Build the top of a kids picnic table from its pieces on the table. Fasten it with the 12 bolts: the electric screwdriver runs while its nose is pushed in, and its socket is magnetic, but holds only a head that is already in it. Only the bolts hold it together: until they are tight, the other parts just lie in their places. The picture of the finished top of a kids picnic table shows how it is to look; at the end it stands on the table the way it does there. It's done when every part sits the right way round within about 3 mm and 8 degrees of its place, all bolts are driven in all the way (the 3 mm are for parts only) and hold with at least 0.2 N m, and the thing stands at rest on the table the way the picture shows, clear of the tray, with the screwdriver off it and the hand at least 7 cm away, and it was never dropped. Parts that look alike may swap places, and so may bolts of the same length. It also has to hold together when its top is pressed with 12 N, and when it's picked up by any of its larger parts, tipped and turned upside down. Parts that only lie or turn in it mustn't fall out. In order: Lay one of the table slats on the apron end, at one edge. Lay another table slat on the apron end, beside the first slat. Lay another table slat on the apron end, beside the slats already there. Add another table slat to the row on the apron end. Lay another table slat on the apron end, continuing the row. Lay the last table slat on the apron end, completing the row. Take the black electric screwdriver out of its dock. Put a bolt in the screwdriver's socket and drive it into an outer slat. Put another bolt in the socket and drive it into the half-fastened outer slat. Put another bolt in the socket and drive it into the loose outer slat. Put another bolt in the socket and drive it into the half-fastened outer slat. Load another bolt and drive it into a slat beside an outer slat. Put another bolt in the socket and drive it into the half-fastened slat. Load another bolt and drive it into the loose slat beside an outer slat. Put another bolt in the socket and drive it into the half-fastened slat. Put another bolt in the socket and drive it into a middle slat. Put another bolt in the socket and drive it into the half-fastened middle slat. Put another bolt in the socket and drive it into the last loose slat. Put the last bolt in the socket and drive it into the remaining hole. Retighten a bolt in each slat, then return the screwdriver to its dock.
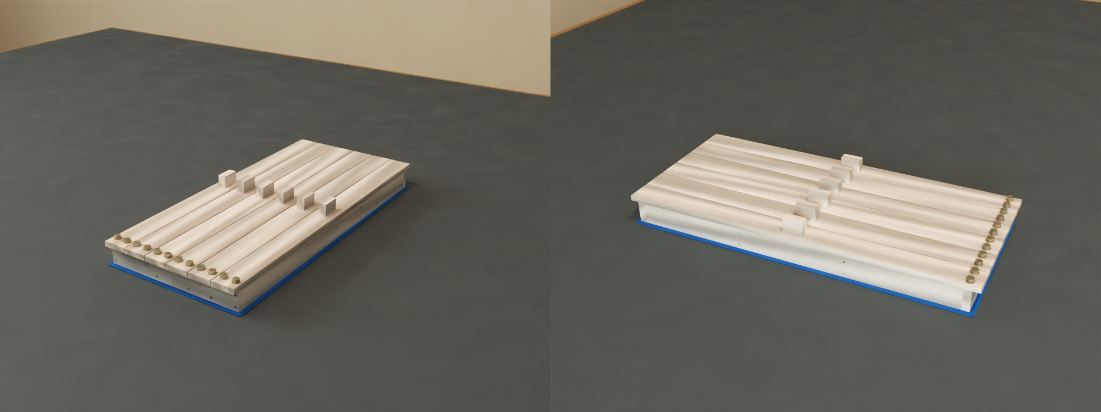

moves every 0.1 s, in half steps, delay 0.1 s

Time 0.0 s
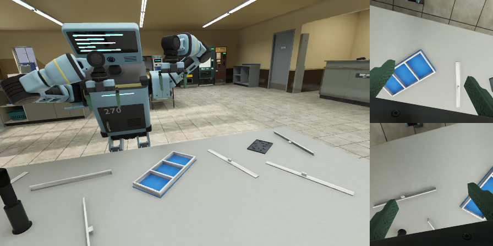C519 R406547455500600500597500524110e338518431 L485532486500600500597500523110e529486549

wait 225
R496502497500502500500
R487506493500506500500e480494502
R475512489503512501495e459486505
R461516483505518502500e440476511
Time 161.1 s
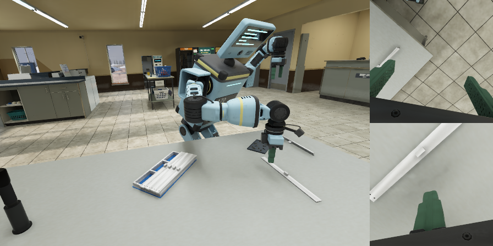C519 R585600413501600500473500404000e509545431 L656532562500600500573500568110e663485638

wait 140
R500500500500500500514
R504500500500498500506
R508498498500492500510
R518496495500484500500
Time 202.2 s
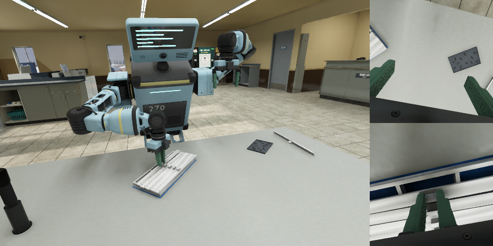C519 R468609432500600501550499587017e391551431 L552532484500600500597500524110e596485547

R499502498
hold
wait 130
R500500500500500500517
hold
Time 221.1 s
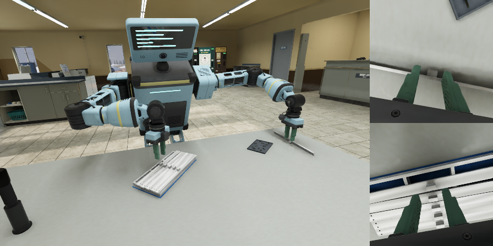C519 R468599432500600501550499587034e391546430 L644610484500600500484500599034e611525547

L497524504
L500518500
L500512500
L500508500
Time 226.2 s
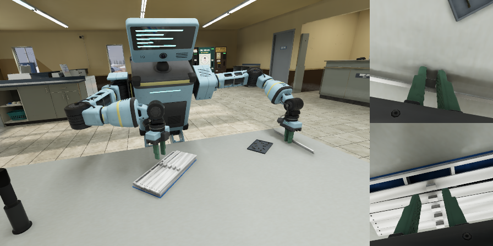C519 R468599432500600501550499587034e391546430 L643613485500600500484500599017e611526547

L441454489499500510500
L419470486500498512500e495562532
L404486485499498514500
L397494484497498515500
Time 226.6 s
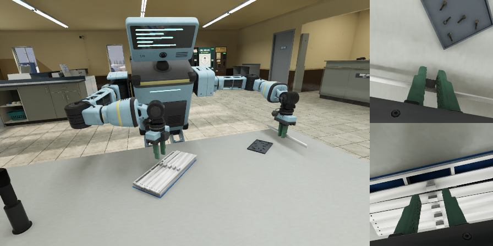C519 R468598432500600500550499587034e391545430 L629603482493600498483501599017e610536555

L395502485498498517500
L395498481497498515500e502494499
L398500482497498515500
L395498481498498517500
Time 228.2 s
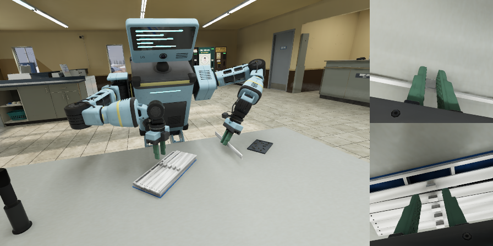C519 R468599432500600501550499587034e391545430 L546605468453588489477500597017e608514529

L478530494497498504500
L488528495
L495526498
L497520499
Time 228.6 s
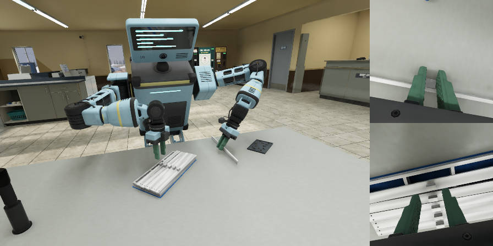C519 R468599432500600501550499587034e391545430 L541611467451586488477500597017e606515521

L500512500
hold
hold
hold
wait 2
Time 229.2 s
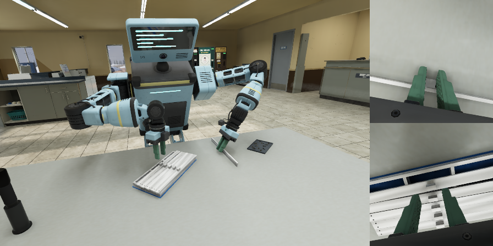C519 R468599432500600501550499587034e391545430 L541613467451586488476500597017e606516519

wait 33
L500500500500500500517
hold
hold
hold
R503500501499498498500 L500496500
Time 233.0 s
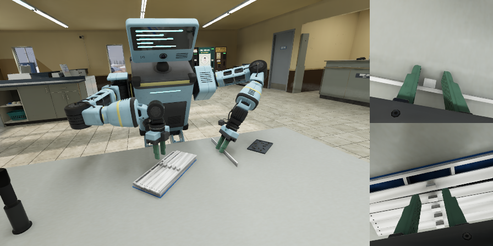C519 R468599432500600501550499587034e391545430 L541613467451586488476500597034e606516519

R510500506498496497500 L503486501
R522500511496494493500 L505472504501500497500
R542502518495488487500 L505452509502500492500
R559502527493482483500 L503430514505500488500
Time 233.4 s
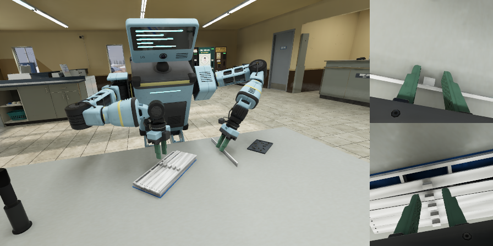C519 R470599433503600499547499588034e392546429 L542610467452587488476500597034e606514521

R571502533491476480500 L501416522505500481500
R581504537491474475500 L500412528505500476500
R584502540490474474500 L500416528505500476500
R584500540491474473500 L498428524505500481500
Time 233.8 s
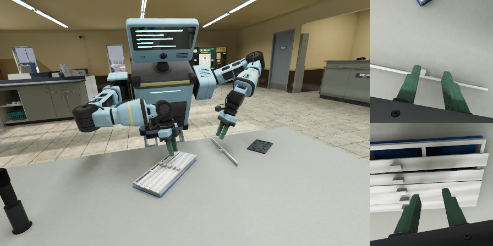C519 R485599440518598495532499595034e399549429 L542593472464593491476501597034e603501528

R585500541494474473500 L498450517504502486500
R584500542494474473500 L499472510504502491500
R584500542496474472500 L499488503503500496500
R584500542498474471500
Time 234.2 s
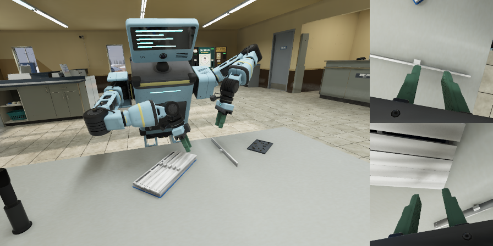C519 R504599449538592495513500599034e409554430 L542582476475596493477501597034e600492532

R584500542500474472500
R582502543500474472500
R581502542500474472500
R575506540503474473500e536522519
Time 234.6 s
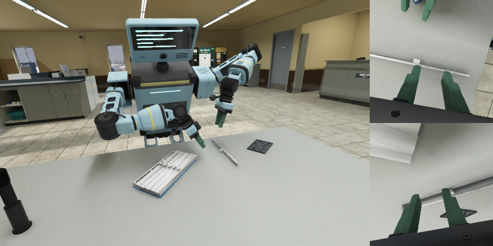C519 R522599458556583504493500600034e418560433 L542581476475597494477500597034e599492532

R565522534503478477500e533508514 Le506504499
R549538525505484484500e528494505
R527540515504492491500e518488499
R511530503e510484497
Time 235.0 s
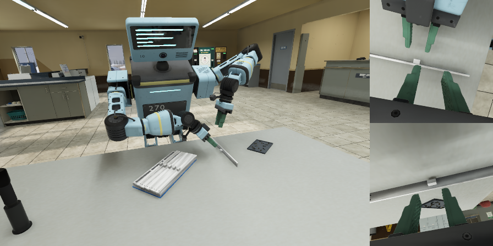C519 R536604466567572516477500597034e425562435 L542581476475597494477500597034e600493532

R502516499499500498500
hold
hold
hold
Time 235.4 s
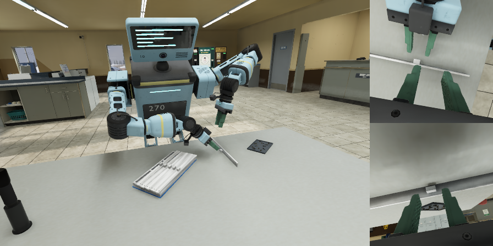C519 R537608466569571517476500597034e427560435 L542581476475597494477500597034e600492532

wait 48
R495498498501502502500
R485496494499506503500e492486493
R472494491498512505500e484474488
R457492490498518508500e476474486
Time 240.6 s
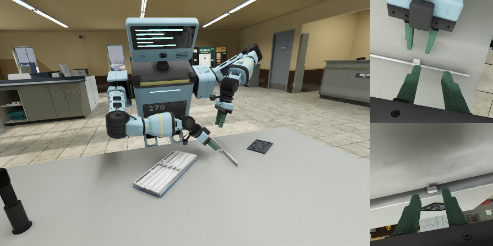C519 R535607466568572515479500598034e426559434 L542581476475597494477500597034e600492532

R444488486499526510500
R433486483501530513500
R428484483500532516500
R427484484500532516500
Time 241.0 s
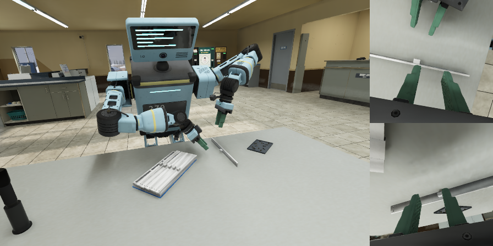C519 R522605462563578501499499600034e418555432 L542581476475597494477500597034e600493532

R425484485502532515500
R424484483502534515500
R424484483503534514500
R424484483504532516500
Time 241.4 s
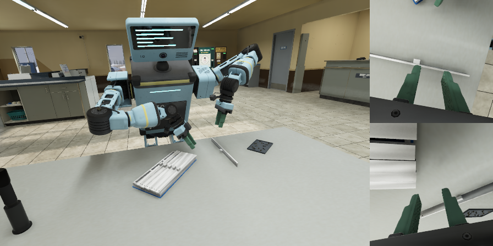C519 R506601459553584488523500597034e410552430 L542581476475597494477500597034e600493532

R422484484504532516500
R423484486506534515500
R423484486508534514500
R423484486508532514500
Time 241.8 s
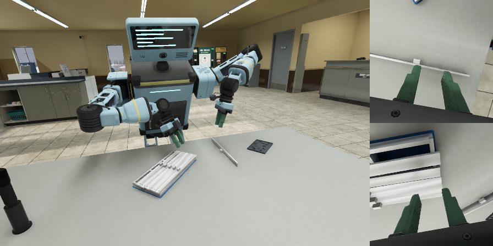C519 R489597456539590480547500588034e401549429 L542581476475597494477500597034e600493532

R423484486508532514500
R424484488510532513500
R424482488511534512500
R424482488511534512500
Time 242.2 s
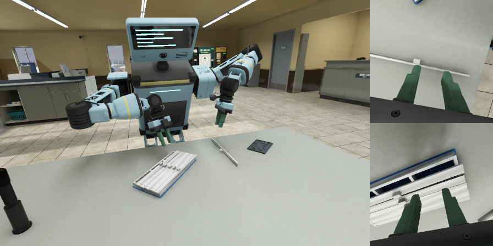C519 R472594453526594477567500574034e391545430 L542581476475597494477500597034e600493532

R424482488511532512500
R422482489513532511500
R426484491512532509500e437478519
R425484489512534509500
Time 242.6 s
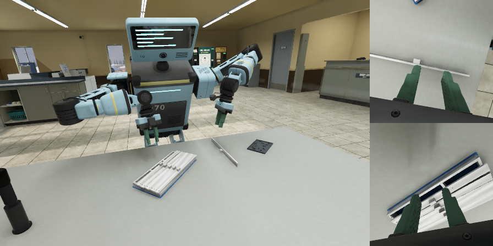C519 R456590450513597481583500555034e379542432 L542581476475597494477500597034e600493532

R425484489513532507500
R423484490515532506500
R424482492515534506500
R427482493515534506500
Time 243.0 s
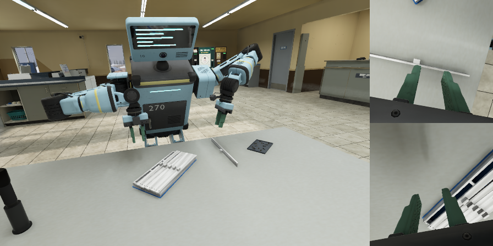C519 R439586448505599489594499533034e363538439 L542581476475597494477500597034e600492531

R433482492514530504500
R441484492513526502500
R453488494508520502500
R466492496506516503500
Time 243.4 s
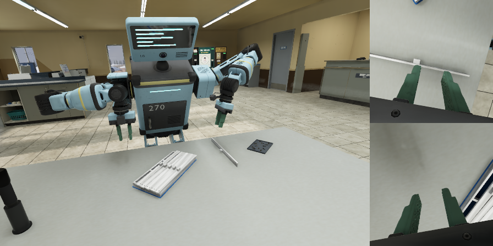C519 R426582447501600498599499512034e350536449 L542581476475597494477500597034e600492531

R480494497505510502500
R492498498
hold
hold
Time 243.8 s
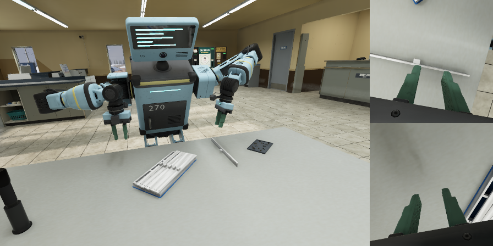C519 R422581446500600501600500506034e345535453 L542581476475597494477500597034e600492531

hold
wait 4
B497496500
B491490500
B484482500
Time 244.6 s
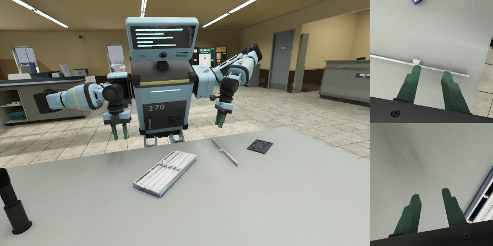C519 R421581446500600501600500506034e345535453 L541582476474596494477500597034e599492532

B479475500
B475471500
L498500501 B472468500
B471467500
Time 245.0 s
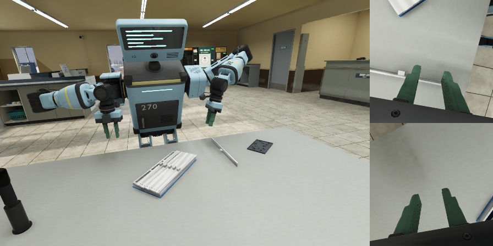C519 R408581453500600501600500506034e334535459 L528581483475597494477500597034e588492537

B472468500
B474470500
B478474500
B483480500
